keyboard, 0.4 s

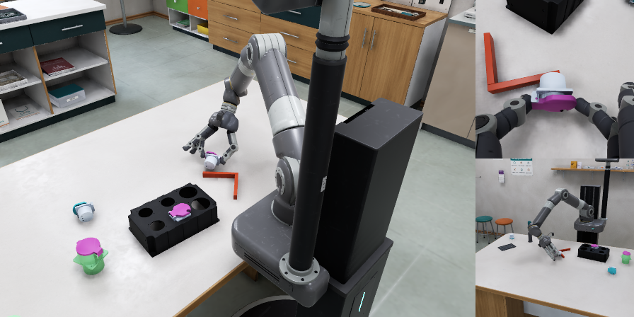R -84 862 1258, -30 76 -57, -93 -10 36, 59, tips 0 -43 176, 30 103 174, 0 39 178, -30 94 176. Base. Camera 915, 1 57 82, 100 -1 0

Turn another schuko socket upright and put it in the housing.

> a49 r21 s33 i16 e9 l8 x15
